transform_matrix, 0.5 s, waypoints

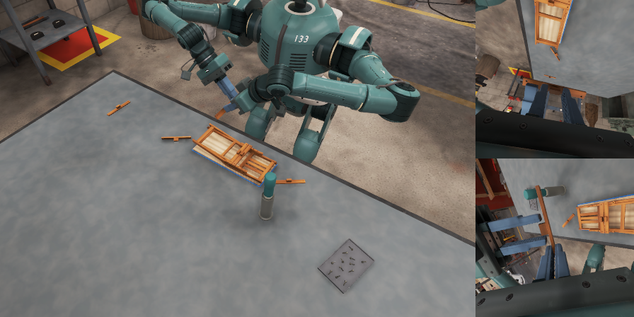R 401 -12 1072, 0 71 -71, 0 -71 -71, 4. L 441 10 1079, -2 -71 -71, 100 -1 -2, 26. Base. Camera 1041 441 1704, -54 -36 -76, -56 83 0
right matrix: 1.000 -0.003 -0.001 0.401 -0.001 -0.707 0.707 -0.012 -0.003 -0.707 -0.707 1.072; gripper: 0.004
left matrix: -0.012 1.000 -0.020 0.441 0.708 -0.006 -0.706 0.010 -0.706 -0.023 -0.708 1.079; gripper: 0.026
base: 0.000 0.000 0.000

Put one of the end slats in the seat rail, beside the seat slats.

right gripper: 0.000
left matrix: -0.012 1.000 -0.020 0.441 0.708 -0.006 -0.706 0.009 -0.706 -0.022 -0.708 1.077; gripper: 0.012
